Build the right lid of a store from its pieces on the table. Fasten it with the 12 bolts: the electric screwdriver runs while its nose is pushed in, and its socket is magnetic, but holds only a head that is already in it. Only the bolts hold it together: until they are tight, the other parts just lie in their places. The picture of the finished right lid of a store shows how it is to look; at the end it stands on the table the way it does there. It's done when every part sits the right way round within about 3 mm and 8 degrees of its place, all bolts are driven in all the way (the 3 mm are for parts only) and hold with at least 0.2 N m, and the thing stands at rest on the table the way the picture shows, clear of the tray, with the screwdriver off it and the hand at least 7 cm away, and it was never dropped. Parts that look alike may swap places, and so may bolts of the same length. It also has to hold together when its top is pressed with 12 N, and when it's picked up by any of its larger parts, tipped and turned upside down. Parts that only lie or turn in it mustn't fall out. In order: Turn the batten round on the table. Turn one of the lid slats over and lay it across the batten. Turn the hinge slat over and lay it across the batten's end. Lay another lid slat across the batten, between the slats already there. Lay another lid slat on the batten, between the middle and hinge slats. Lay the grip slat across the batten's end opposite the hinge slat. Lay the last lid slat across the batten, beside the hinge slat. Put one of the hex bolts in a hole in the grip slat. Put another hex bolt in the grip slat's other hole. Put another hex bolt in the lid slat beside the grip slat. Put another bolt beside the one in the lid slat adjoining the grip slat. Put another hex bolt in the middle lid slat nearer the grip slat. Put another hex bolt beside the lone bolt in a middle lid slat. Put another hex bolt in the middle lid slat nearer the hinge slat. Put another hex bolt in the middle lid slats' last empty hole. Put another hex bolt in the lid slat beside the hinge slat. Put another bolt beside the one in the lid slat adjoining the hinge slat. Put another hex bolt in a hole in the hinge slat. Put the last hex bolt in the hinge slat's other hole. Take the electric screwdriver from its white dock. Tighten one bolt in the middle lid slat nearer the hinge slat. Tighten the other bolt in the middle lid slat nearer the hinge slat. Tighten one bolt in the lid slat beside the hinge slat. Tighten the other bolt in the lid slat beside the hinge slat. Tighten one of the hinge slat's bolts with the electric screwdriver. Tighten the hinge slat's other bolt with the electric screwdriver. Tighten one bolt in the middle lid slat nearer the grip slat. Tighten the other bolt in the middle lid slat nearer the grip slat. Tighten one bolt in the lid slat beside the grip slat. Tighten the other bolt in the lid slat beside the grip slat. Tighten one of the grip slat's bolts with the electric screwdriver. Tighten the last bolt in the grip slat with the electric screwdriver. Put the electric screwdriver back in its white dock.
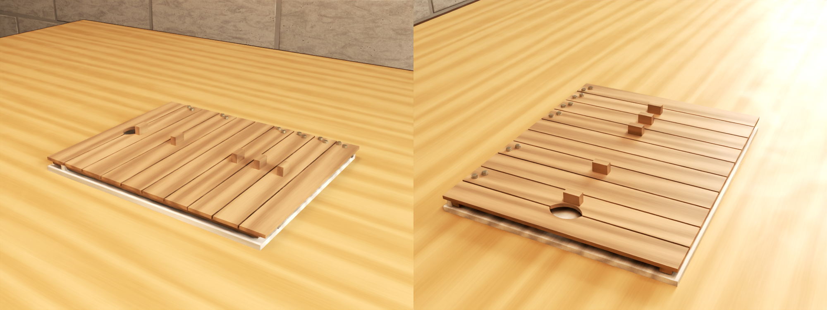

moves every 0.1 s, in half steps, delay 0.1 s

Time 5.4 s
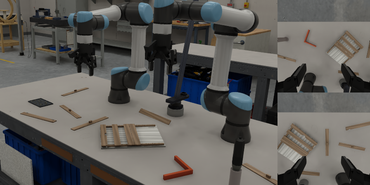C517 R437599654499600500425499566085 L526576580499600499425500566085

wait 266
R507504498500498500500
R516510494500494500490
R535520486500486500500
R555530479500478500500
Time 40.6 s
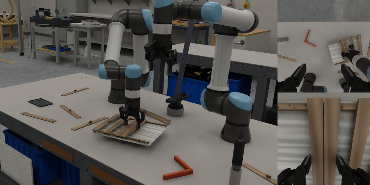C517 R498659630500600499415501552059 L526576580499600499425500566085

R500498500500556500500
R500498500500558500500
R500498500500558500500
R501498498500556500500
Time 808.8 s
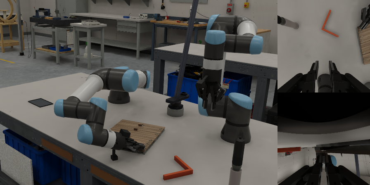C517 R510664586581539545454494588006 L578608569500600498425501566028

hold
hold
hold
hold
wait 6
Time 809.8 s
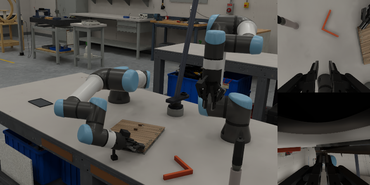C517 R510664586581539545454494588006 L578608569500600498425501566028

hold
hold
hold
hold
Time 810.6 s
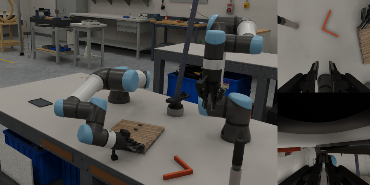C517 R510664586581539545454494588006 L578608569500600498425501566028

hold
hold
hold
hold
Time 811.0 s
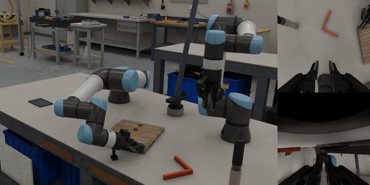C517 R510664586581539545454494588006 L578608569500600498425501566028

hold
hold
hold
hold
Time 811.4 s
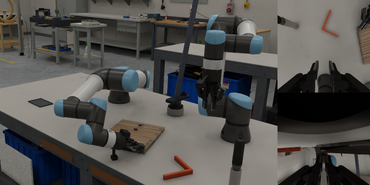C517 R510664586581539545454494588006 L578608569500600498425501566028

hold
hold
hold
hold
hold
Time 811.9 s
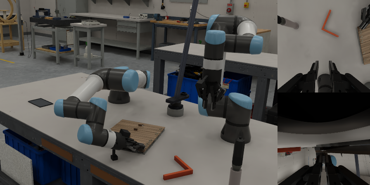C517 R510664586581539545454494588006 L578608569500600498425501566028

hold
hold
hold
hold
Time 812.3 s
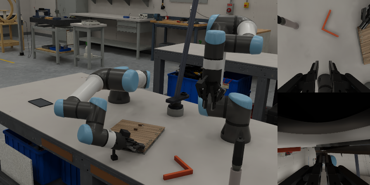C517 R510664586581539545454494588006 L578608569500600498425501566028

hold
hold
hold
hold
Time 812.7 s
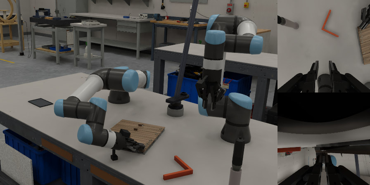C517 R510664586581539545454494588006 L578608569500600498425501566028

hold
hold
hold
hold
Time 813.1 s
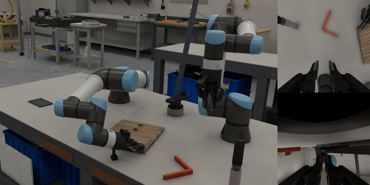C517 R510664586581539545454494588006 L578608569500600498425501566028

hold
hold
hold
hold
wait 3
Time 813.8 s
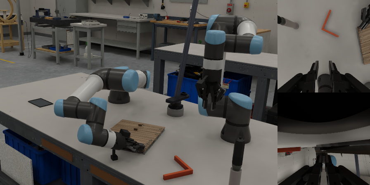C517 R510664586581539545454494588006 L578608569500600498425501566028

hold
hold
hold
hold
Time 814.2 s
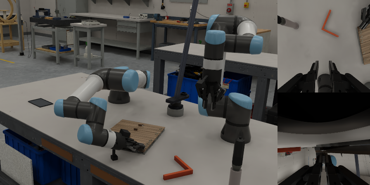C517 R510664586581539545454494588006 L578608569500600498425501566028

hold
hold
hold
hold
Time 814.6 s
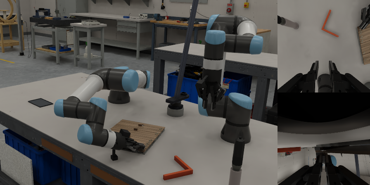C517 R510664586581539545454494588006 L578608569500600498425501566028

hold
hold
hold
hold
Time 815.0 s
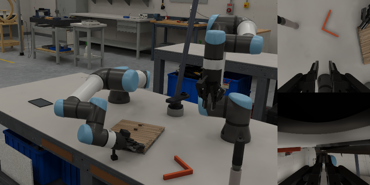C517 R510664586581539545454494588006 L578608569500600498425501566028

hold
hold
hold
hold
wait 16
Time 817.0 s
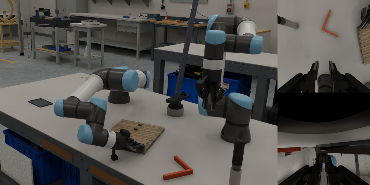C517 R510664586581539545454494588006 L578608569500600498425501566028

hold
hold
hold
hold
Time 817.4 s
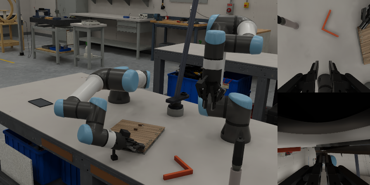C517 R510664586581539545454494588006 L578608569500600498425501566028

hold
hold
hold
hold
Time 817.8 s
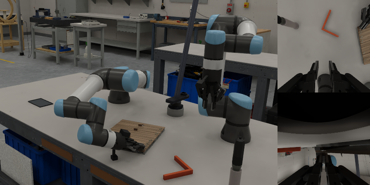C517 R510664586581539545454494588006 L578608569500600498425501566028

hold
hold
hold
hold
hold
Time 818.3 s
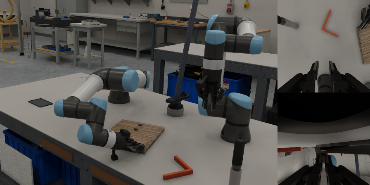C517 R510664586581539545454494588006 L578608569500600498425501566028

R500500500500500500508
hold
hold
R501496498 L502496494
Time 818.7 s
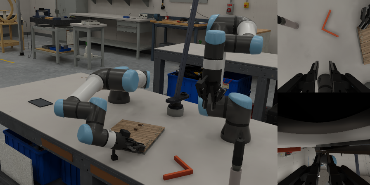C517 R510664586581539545454494588014 L578608569500600498425501566028

R501488498 L505492483500500500533
R500476500 L509484467
R499460502498498499540 L511474451
R495454505488494499540 L515468434
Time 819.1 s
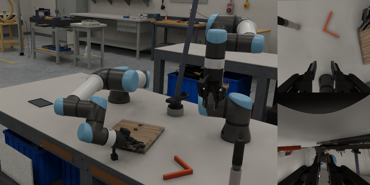C517 R510661585581539545454493588014 L579606565500600498425501566054

R490458508474488495540 L520468423
R482470512460482494533 L523470417
R479486515448474493500 L522474415
R475494516438470492500 L523478411
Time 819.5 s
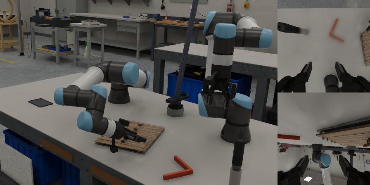C517 R508653587578544544447510584085 L583599550500600499425501566061

R475498518438468492500 L523486411
R473498518437466494500 L524492407
R473500518437464496500 L525498403
R473502518438462499500 L525506411
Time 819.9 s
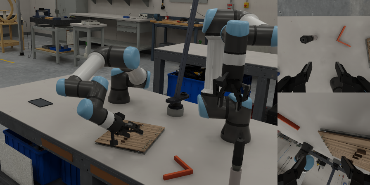C517 R502652591570560538430551550085 L589595527500600499425501566061

R473502518438460500500 L523516419
R473506516442460501500 L516526438
R473506516443458504500 L511536459
R475506518445458504500 L503532480
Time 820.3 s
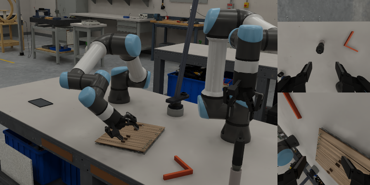C517 R497653594562573529423564506085 L593599512500600499425501566061

R475506518447456507500 L502524494
R473510518448456509500 L500514500
R473512516450456510500
R473512516451454512500
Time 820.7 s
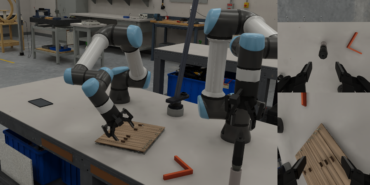C517 R490655599550585515429550451085 L594604510500600499425501566061

R475514518451452514500
R475514516455456515500 L500500500
R475514516459458516500
R481512511469468515500
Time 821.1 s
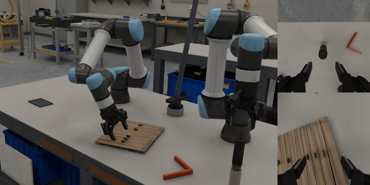C517 R484658602539592499449520416085 L594604510500600498425501566061

R488510507481480510500
R495506505488488505500
hold
hold
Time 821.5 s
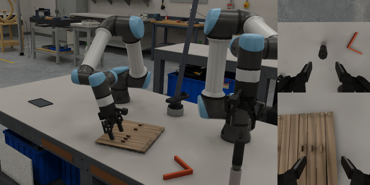C517 R482660604534594492461506408085 L594604510500600498425501566061

R500500500
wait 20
L500502500
L501508498
L501520496
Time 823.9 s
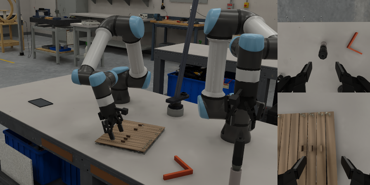C517 R482660604534594492461506408085 L594605510500600498425501566061

L501536496
L501550498
L501558498
L500558500500500500490
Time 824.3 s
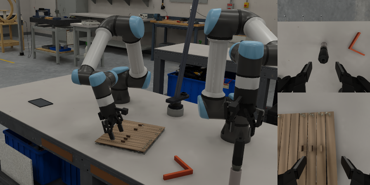C517 R482660604534594492461506408085 L594612509500600499425501566061

L500552500
L500540500
L500524500
L500512500
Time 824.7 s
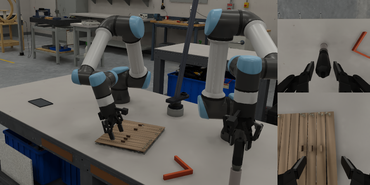C517 R482660604534594492461506408085 L594623509500600499425501566050

hold
hold
hold
hold
hold
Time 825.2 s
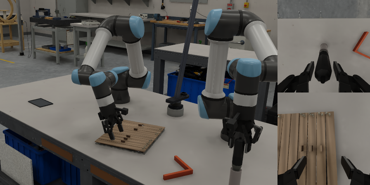C517 R482660604534594492461506408085 L594624509500600499425501566051

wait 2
L500500500500500500460
L500500500500500500460
L500500500500500500460
L500502500500500500490
L500500500500500500490
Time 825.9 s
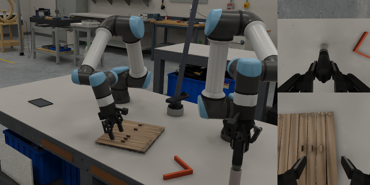C517 R482660604534594492461506408085 L594624509500600499425501566035

L500500500500500500490
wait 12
L500496500
L500488500
L500472500
L500454500
L500436500
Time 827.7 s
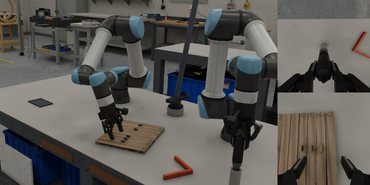C517 R482660604534594492461506408085 L594619509500600499425501566035

L500426500
L500420500
L500414500
L497416505500502500500
